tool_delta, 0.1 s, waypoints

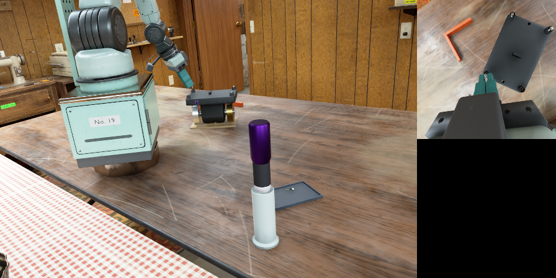R -102 258 1315, 39 90 18, 42 0 -91, 6. Camera 408, -4 35 94, 99 10 0

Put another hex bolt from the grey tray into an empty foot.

R498500504501500499494
